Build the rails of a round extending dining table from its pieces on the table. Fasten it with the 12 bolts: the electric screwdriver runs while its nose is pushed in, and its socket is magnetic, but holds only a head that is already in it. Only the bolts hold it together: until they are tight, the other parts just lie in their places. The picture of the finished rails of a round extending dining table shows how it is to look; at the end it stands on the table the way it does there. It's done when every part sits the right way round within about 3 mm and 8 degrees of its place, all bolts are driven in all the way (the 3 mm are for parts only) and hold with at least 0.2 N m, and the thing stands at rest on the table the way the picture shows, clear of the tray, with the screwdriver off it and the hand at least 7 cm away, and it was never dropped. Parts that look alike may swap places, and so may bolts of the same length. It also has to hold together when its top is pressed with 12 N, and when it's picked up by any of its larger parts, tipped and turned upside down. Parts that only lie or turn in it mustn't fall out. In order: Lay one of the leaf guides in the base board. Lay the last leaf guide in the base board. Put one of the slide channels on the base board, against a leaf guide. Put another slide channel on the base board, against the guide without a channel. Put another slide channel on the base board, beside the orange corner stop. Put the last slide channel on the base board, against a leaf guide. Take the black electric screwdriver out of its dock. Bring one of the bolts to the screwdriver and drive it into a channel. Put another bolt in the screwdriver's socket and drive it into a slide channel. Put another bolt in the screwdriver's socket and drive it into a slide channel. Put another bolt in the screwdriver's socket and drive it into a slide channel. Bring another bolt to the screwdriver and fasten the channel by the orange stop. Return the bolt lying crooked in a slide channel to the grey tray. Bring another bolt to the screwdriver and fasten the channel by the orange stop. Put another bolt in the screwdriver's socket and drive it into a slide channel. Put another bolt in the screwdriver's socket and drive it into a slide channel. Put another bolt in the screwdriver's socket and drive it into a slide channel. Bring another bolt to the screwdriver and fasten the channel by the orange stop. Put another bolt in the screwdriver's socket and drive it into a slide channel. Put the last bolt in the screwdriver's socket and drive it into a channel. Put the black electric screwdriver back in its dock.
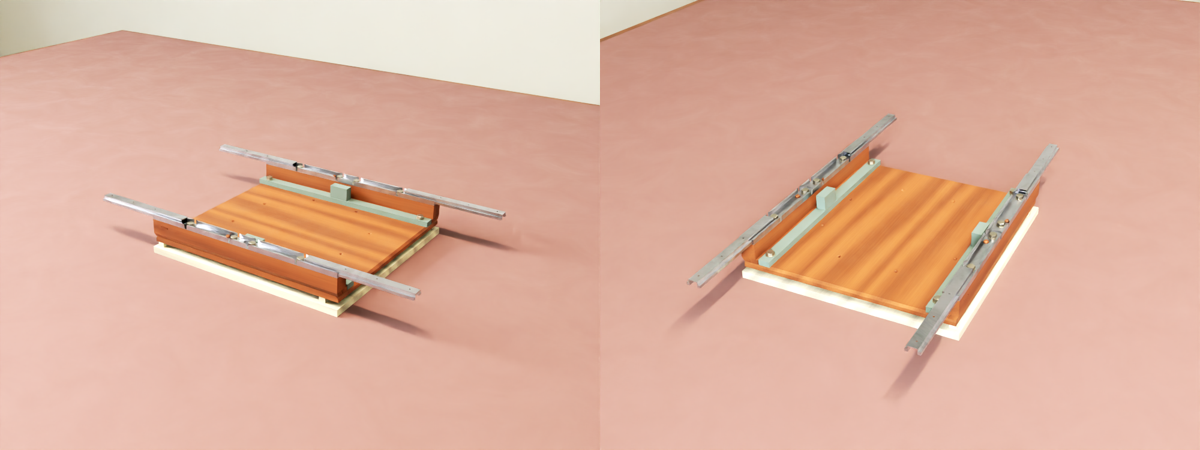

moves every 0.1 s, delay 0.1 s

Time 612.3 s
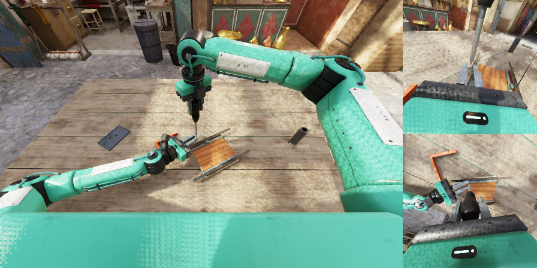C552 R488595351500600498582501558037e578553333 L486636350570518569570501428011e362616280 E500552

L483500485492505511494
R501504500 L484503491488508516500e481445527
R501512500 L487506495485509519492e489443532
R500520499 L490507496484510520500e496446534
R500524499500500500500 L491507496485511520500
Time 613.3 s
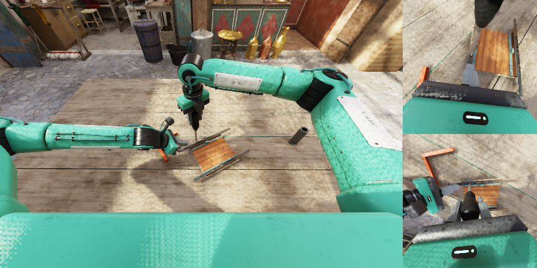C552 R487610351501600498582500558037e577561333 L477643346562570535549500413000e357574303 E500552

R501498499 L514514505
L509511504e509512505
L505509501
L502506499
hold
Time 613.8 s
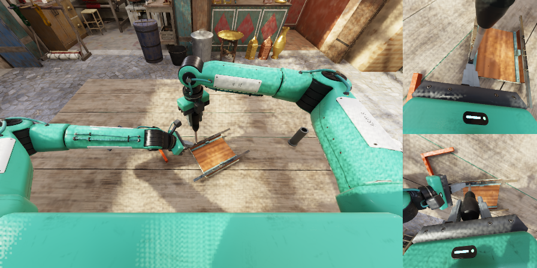C552 R487611352501600498582500558037e577561333 L482649349562570535548501413000e363580308 E500552

hold
hold
hold
hold
hold
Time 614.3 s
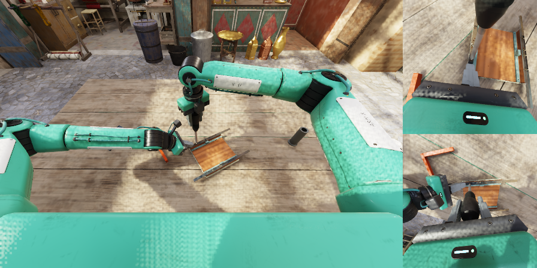C552 R487611352501600498582500558037e577562334 L482649349562570535548501413000e363580308 E500552

hold
hold
hold
hold
hold
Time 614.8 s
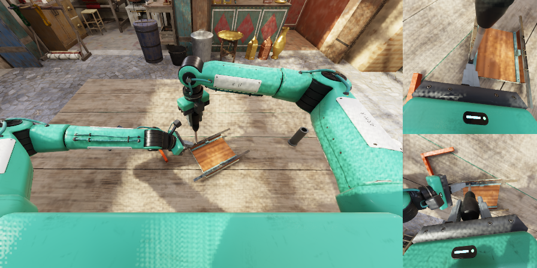C552 R487611352501600498582500558037e577562334 L482649349562570535549501413000e363580308 E500552

hold
hold
hold
hold
hold
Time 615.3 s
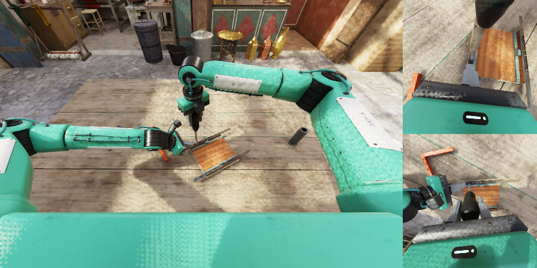C552 R487611352501600498582500558037e577562334 L482649349562570535549501413000e363580308 E500552

hold
hold
hold
hold
hold
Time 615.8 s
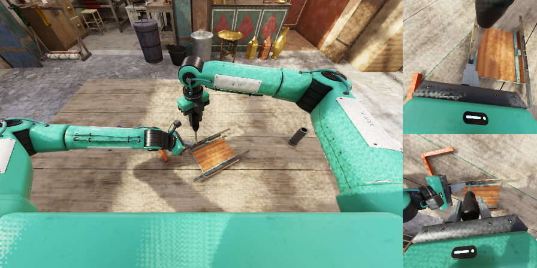C552 R487611352501600498582500558037e577562334 L482649349562570535549501413000e363580308 E500552

hold
hold
hold
hold
hold
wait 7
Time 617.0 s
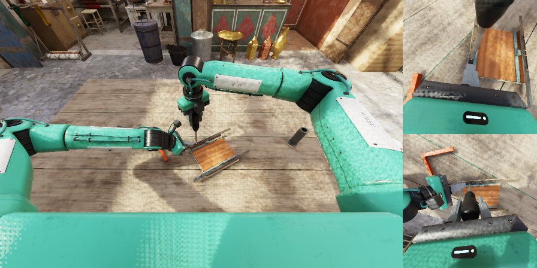C552 R487611352501600498582500558037e577562334 L482649349562570535549501413000e363580308 E500552

hold
hold
hold
hold
hold
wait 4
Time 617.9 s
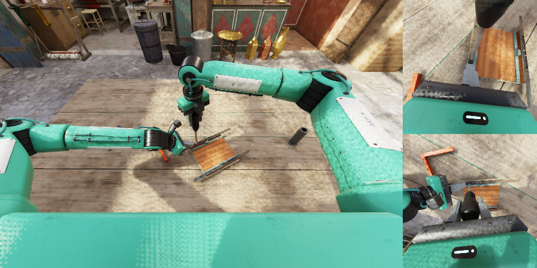C552 R487611352501600498582500558037e577562334 L482649349562570535549501413000e363580308 E500552

hold
R501500499
R501503499
R501503499
hold
hold
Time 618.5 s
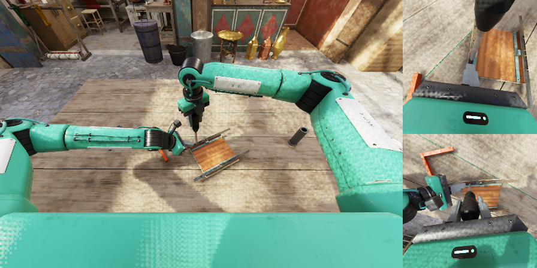C552 R487612352501600498582500558037e577562334 L482649349562570535549501413000e363580308 E500552

R501499499
R501500499
hold
R502500499
hold
R502500500
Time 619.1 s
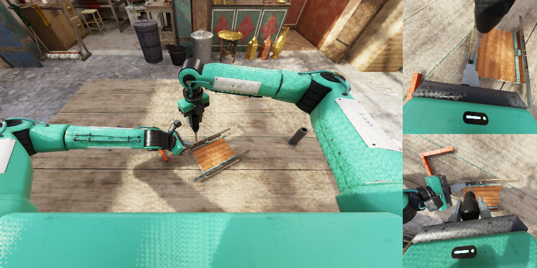C552 R487613352501600498582500558037e578562333 L482649349562570535549501413000e363580308 E500552

hold
R501501501
hold
R500501500
R499500500
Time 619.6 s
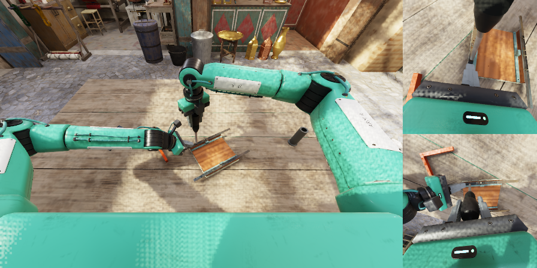C552 R487613352501600498582501558037e578563334 L482649349562570535549501413000e363580308 E500552

R499500499
R500500498
R502499497
R503499498
hold
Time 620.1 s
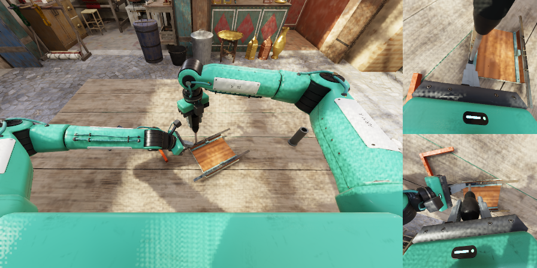C552 R487613352501600499582500558037e577563334 L482649349562570535548501413000e363580308 E500552

R502500500
hold
R501500500
hold
hold
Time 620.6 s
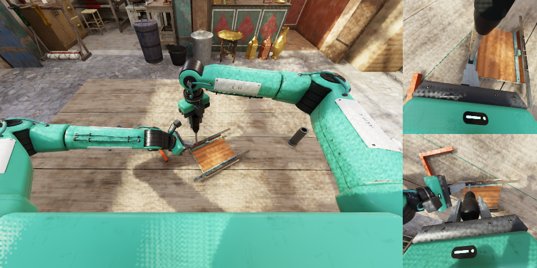C552 R487614352501600498582500558037e578563333 L482649349562570535549501413000e363580308 E500552

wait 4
R501501499
R501504500
R501504500
R501503500
R501503499
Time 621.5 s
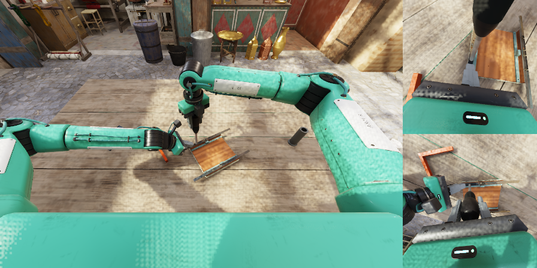C552 R487615352501600498582500558037e578564334 L482649349562570535549501413000e363580308 E500552

R501503499
hold
R501503500
hold
R501503499
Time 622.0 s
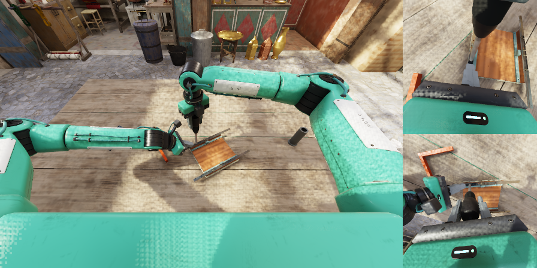C552 R487615352501600498582500558037e577564334 L482649349562570535549501413000e363580308 E500552

R502503499
hold
hold
R501504499
hold
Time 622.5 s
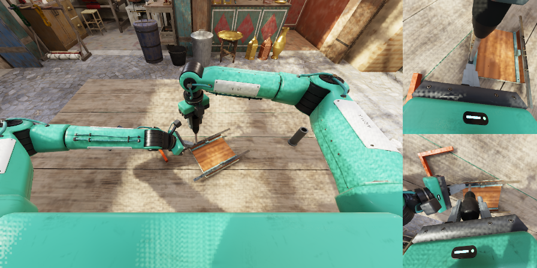C552 R487615352501600498582500558037e578564334 L482649349562570535549501413000e363580308 E500552

hold
hold
hold
hold
hold
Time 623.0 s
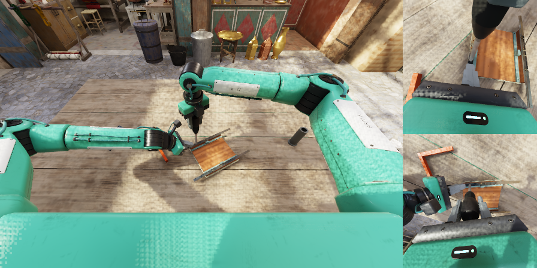C552 R487616352501600499582500558037e578564334 L482649349562570535548501413000e363580308 E500552

R501504500
hold
hold
hold
hold
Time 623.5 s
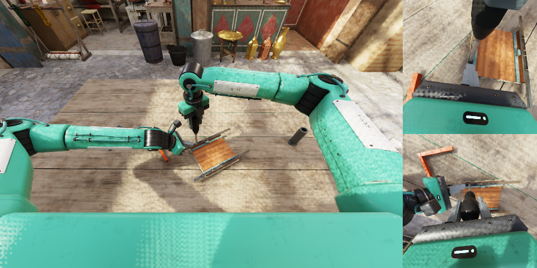C552 R487616352501600498582500558037e577564334 L482649349562570535548501413000e363580308 E500552

hold
R502504499
hold
hold
R501503499500500500500
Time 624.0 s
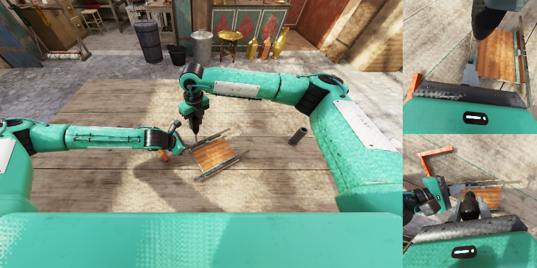C552 R487616352501600499582500558037e578564334 L482649349562570535548501413000e363580308 E500552

hold
hold
hold
hold
R501504500
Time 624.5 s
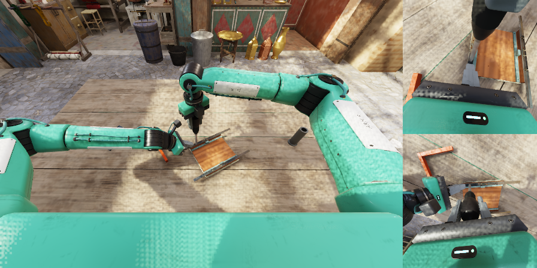C552 R487616352501600499582500558037e578564334 L482649349562570535548501413000e363580308 E500552

hold
hold
hold
hold
hold
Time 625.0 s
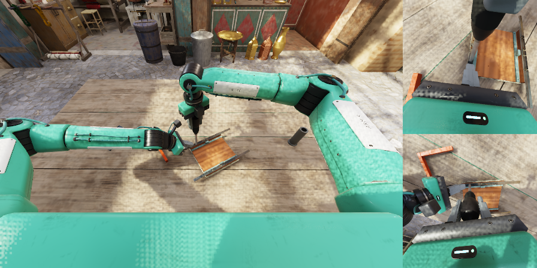C552 R487616352501600498582500558037e578564334 L482649349562570535548501413000e363580308 E500552

hold
hold
R501504499
hold
hold
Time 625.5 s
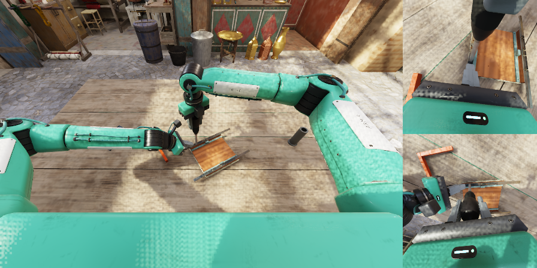C552 R487617352501600499582500558037e578565334 L482649349562570535548501413000e363580308 E500552

hold
hold
hold
hold
hold
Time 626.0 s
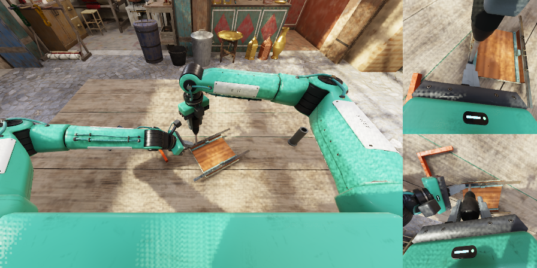C552 R487617352501600499582500558037e578565334 L482649349562570535548501413000e363580308 E500552

hold
Re499517499
hold
hold
hold
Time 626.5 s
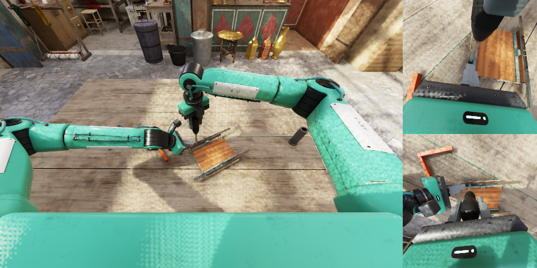C552 R487616352501600499582500558037e577567334 L482648349562570535548501413000e363580308 E500552

hold
hold
hold
hold
hold
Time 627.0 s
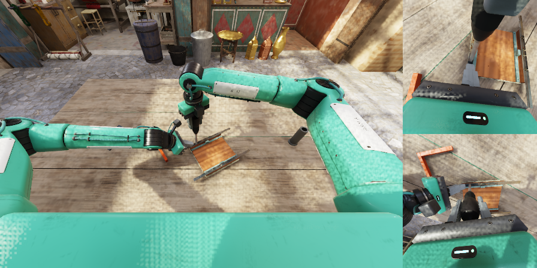C552 R487616352501600499582500558037e577567334 L482649349562570535548501413000e363580308 E500552

hold
hold
hold
hold
hold
hold
